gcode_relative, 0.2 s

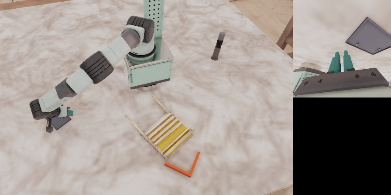R 164 -478 64, -40 34 -85, -38 -91 -18, 14. Camera 901 -280 1010, -59 19 -78, 30 95 0

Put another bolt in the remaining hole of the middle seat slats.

G91 G1 X-16.4 Y-19.1 Z-2.6 A-4.7 B2.4 C-6.2 S14.1
